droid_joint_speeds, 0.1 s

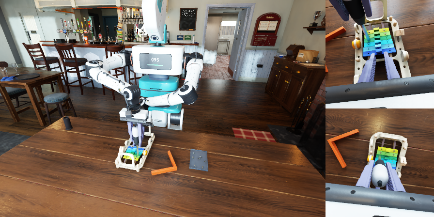R joints 88 11 -100 78 90 -79 67, 490 -19 141, -1 0 -100, 0 -100 0, 34. L joints 69 0 -116 100 25 -87 -62, 421 -47 44, 65 0 -76, 0 -100 0, 25. Torso joints 408. Base. Camera 1101 245 644, -88 -18 -45, -20 98 1

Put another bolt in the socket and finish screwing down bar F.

[0.04, -0.02, 0.05, -0.10, 0.05, -0.08, -0.09, 0.81, 0.00, 0.00, 0.00, -0.01, 0.00, 0.01, -0.01, 0.81, 0.001, 0.000, 0.000, 0.00]
